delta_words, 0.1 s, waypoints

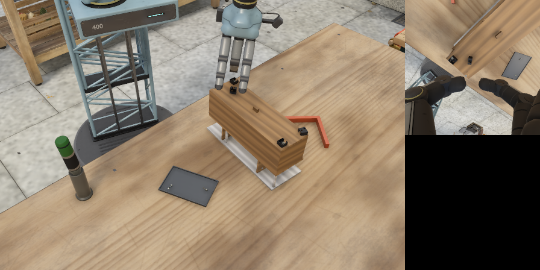R 90 604 890, -7 100 1, -16 0 -99, 21, tips 0 -23 158, 30 125 157, 0 21 161, -30 124 157. Base. Camera 1638, 0 71 71, 100 0 0

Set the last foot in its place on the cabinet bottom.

R left 1 down 12 near 1 tipaway 5 cw 20 open 1t500501500i500500500m500499500r500499501 B500500500
